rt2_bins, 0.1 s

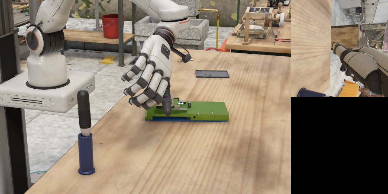R 545 -444 956, -61 -40 -68, 54 -84 0, 0, tips 92 136 113, 33 114 149, 7 120 158, -19 111 150, -45 97 129. Base. Camera 948 -1615 1415, -27 90 -34, 96 29 0

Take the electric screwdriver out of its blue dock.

0 122 124 125 117 144 137 255 128 128 128 128 128 128 128 128 128 128 128 128 128 128 128 128 128 128
